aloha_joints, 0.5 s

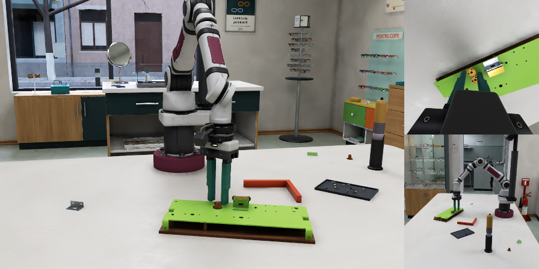R joints -2 44 96 -13 46 -138, 436 15 46, 1 -1 -100, 77 63 0, 26. Camera 1318 -231 385, -95 22 -20, 23 97 1
[-0.041, 0.771, 1.673, -0.226, 0.799, -2.409, 0.33]

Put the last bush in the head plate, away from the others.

[-0.038, 0.728, 1.672, -0.240, 0.851, -2.428, 0.33]
